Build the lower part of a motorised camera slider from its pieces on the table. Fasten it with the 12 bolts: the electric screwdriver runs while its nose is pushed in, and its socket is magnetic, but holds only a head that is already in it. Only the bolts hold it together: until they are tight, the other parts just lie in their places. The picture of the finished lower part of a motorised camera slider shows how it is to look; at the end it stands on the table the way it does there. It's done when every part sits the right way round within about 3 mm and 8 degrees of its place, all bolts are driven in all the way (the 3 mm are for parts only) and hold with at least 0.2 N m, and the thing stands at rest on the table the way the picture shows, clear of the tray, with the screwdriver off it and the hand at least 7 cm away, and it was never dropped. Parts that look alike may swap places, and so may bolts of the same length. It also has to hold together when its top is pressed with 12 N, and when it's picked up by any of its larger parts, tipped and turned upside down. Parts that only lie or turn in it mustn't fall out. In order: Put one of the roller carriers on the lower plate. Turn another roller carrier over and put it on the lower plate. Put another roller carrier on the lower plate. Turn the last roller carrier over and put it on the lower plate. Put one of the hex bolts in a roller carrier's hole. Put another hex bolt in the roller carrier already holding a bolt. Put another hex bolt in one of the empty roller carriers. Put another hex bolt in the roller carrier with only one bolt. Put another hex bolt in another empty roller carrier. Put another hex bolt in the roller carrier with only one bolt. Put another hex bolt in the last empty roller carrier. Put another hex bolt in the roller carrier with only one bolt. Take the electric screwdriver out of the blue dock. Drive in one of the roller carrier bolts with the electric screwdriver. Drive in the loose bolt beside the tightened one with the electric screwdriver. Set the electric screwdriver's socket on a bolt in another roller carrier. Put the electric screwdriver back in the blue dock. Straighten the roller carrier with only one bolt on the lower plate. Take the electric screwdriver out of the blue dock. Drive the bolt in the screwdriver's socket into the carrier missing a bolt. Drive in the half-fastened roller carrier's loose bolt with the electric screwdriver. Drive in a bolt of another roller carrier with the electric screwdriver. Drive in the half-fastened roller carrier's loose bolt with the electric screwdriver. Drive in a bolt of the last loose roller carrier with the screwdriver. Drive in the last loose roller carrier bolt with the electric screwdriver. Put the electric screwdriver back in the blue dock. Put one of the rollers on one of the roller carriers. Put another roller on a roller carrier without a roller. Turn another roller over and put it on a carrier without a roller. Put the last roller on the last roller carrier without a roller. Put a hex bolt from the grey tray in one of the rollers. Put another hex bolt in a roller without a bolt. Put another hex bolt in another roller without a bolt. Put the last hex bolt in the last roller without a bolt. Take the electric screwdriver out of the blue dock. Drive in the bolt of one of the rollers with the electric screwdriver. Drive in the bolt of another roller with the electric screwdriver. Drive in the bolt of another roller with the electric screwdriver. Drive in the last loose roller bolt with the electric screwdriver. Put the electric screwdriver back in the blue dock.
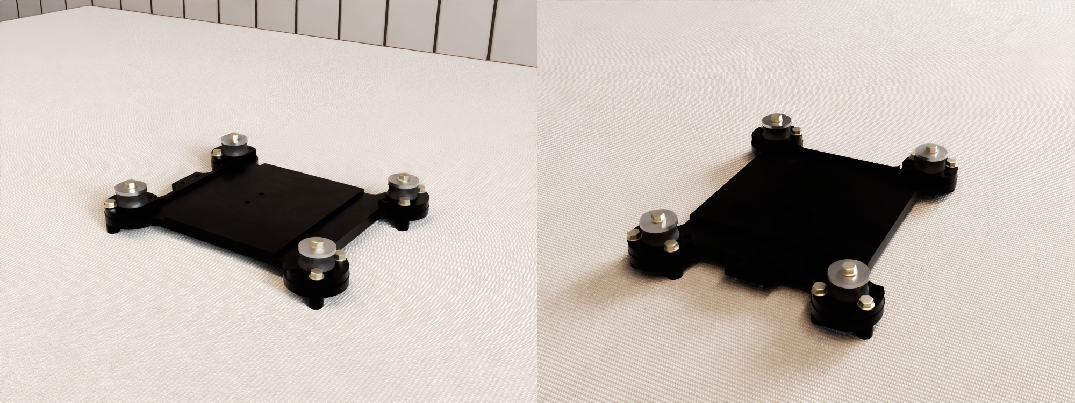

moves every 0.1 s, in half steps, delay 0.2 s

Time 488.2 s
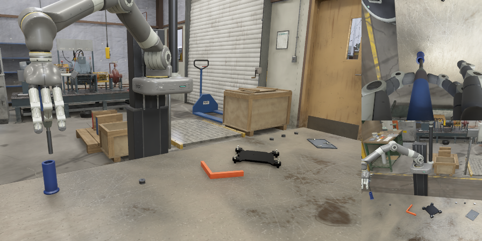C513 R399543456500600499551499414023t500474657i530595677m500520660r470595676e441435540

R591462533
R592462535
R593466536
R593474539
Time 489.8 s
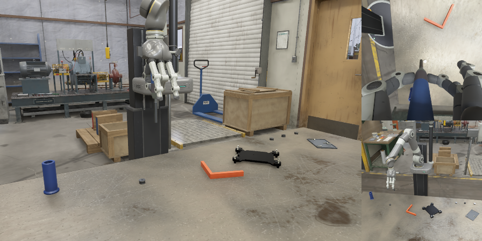C513 R480527486500600499551500414023t500474657i530595677m500520660r470595676e473407571

R592514535
R588518533
R585526533
R581534534
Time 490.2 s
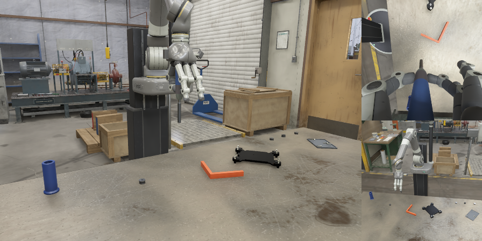C513 R501529494500600500551500414023t500474657i530595677m500520660r470595676e478406574

R577540532
R574544529
R570548527m500475485
R566552525
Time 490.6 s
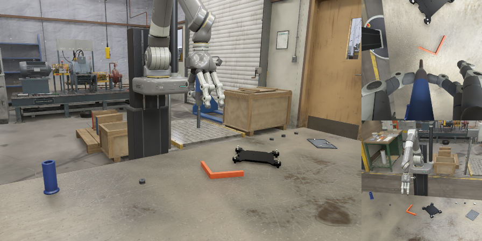C513 R522538502500600500551500414023t500474657i530595677m500520660r470595676e486409571

R562556524
R561558522
R560558525
R560556525
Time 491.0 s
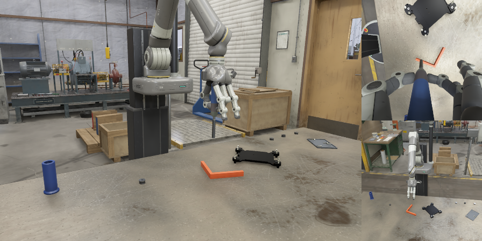C513 R537551507500600500551500414023t500474657i530595677m500520660r470595676e495414564

R556554523
R547548518
R532532513
R516514507
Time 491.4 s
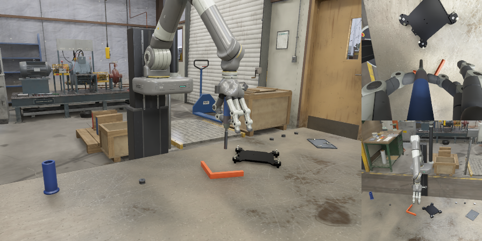C513 R550564513499600500551500414023t500474657i530595677m500520660r470595676e506421559

R505502503
hold
hold
hold
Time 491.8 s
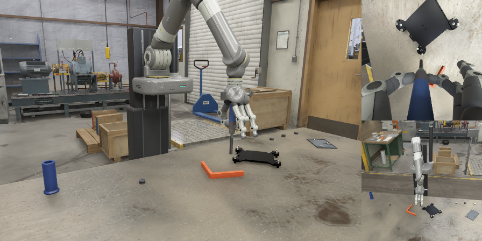C513 R553567514500600500551500414023t500474657i530595677m500520660r470595676e508423559

hold
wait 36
R496502498504500492500
R493506498509500482500
R487510498512500474500
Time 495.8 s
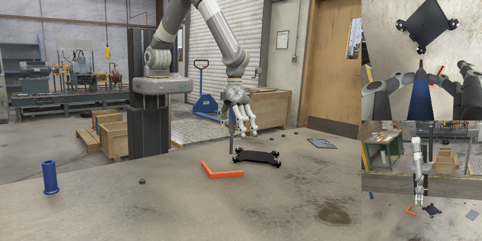C513 R553568514502600501551499414023t500474657i530595677m500520660r470595676e506423558

R487512498512500471500
R492510499508502478500
R497508500
R503504500502500496500
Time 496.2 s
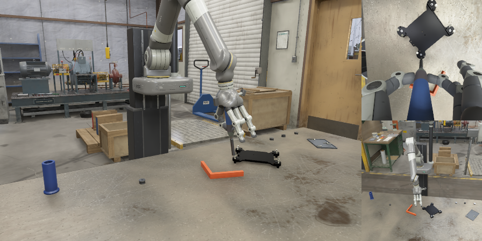C513 R551570513520598508550497414023t500474657i530595677m500520660r470595676e493424549

hold
R497500500
hold
hold
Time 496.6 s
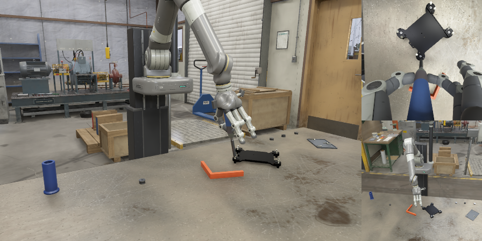C513 R551571513522597509550496414023t500474657i530595677m500520660r470595676e492425548

hold
R500498500
hold
hold
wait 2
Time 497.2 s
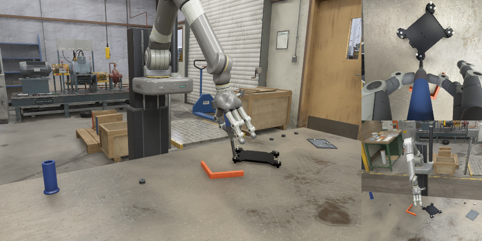C513 R552571514522597509550496414023t500474657i530595677m500520660r470595676e492425548

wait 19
R500500500
R500502500m500475484
hold
hold
hold
hold
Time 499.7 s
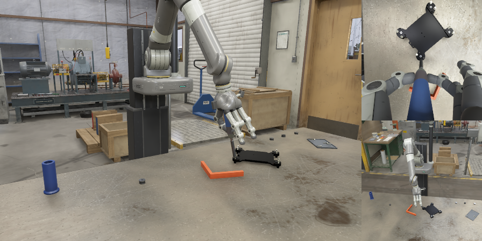C513 R552572514522597509550496414022t500474657i530595677m500520660r470595676e492425547

hold
R500502500
R501506502
R503508500m500475485
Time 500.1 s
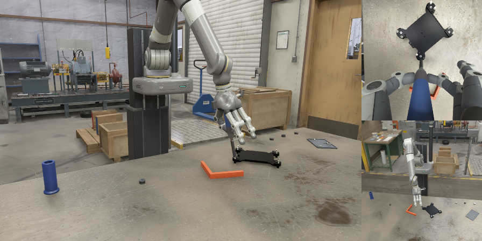C513 R552572514522597509550496414022t500474657i530595677m500520660r470595676e492425547

R504508502t500514494
hold
R503506500
R502506499498502501500
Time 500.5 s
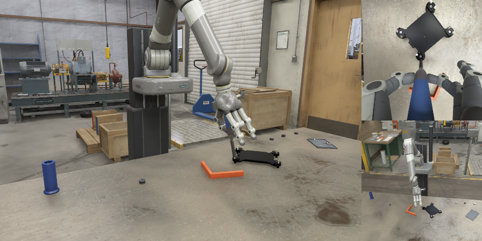C513 R552573514522597509550497414022t500474657i530595677m500520660r470595676e493426547

R502508499
hold
R502508499
hold
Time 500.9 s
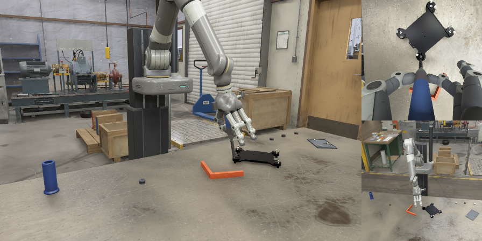C513 R552573514521597509550497413022t500474657i530595677m500520660r470595676e493426547

hold
hold
hold
hold
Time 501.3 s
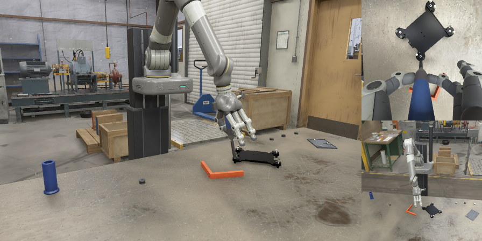C513 R552573513521597508550497413022t500474657i530595677m500520660r470595676e493426547

R500502503
R498498501
R501496502500500503500
R505496503498500507500
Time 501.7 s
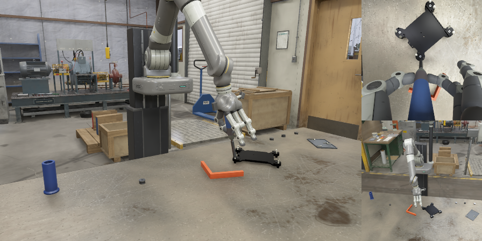C513 R552573513522597508550496413022t500474657i530595677m500520660r470595676e493426547

R510494505498500510500
R512494505496500511500
R514494507495500512500m500474484
R514496507495500512500
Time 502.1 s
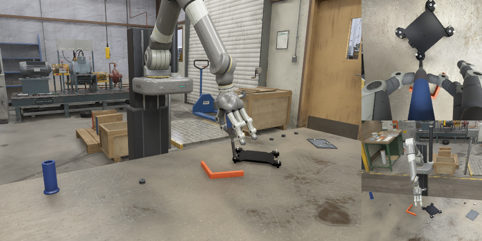C513 R553572514517598507549498413022t500474657i530595677m500520660r470595676e499425550

R515496506495500512500
R515496506495500512500
R514496507495500512500
R514498507495500512500
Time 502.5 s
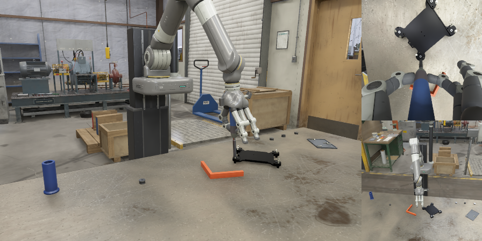C513 R556572515508600503550499413022t500474657i530595677m500520660r470595676e507425556

R511498504496498508500
R504498502498500504500
hold
R500498500500500500500
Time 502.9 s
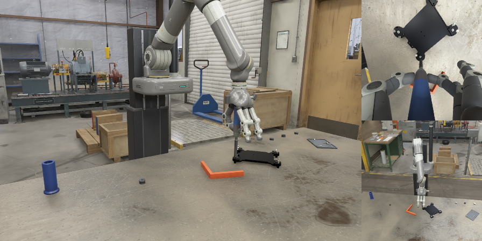C513 R559571516500600500550500413022t500474657i530595677m500520660r470595676e513426559

hold
hold
hold
hold
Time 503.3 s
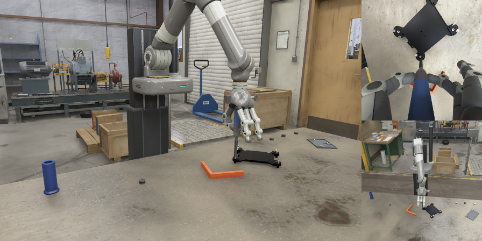C513 R559572516500600500550500413022t500474657i530595677m500520660r470595676e513426559

hold
hold
hold
hold
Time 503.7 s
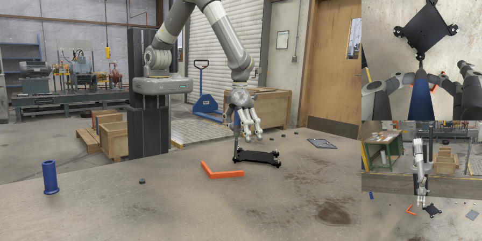C513 R559571516500600500550500413022t500474657i530595677m500520660r470595676e513426559

hold
hold
hold
hold
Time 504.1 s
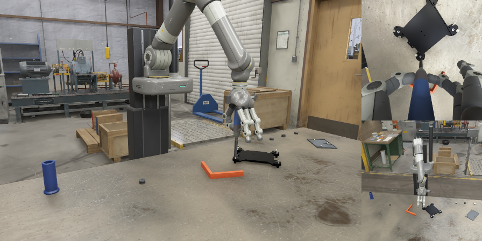C513 R559571516500600500550500413022t500474657i530595677m500520660r470595676e513426559

hold
hold
hold
hold
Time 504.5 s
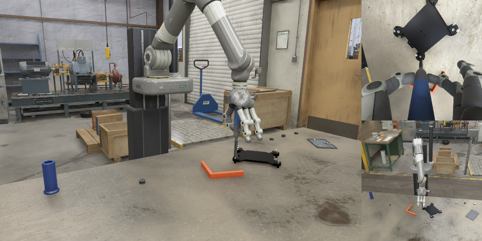C513 R559571516500600500550500413022t500474657i530595677m500520660r470595676e513426559

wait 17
R500500500
R500506500
R498508501
R498508501
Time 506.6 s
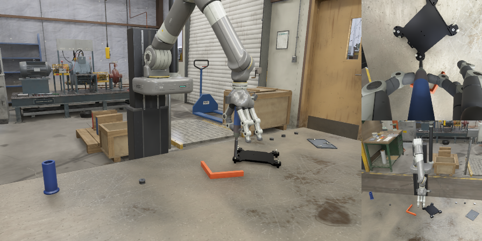C513 R559572516500600500550500413022t500474657i530595677m500520660r470595676e513426559

hold
R500508500
hold
hold
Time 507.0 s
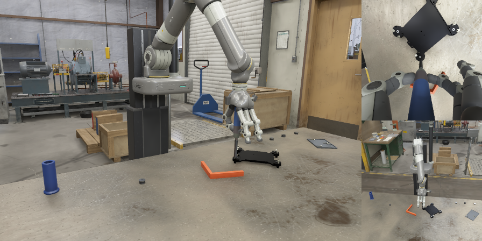C513 R559573516500600500550500413022t500474657i530595677m500520660r470595676e513426559

R498508501
hold
hold
hold
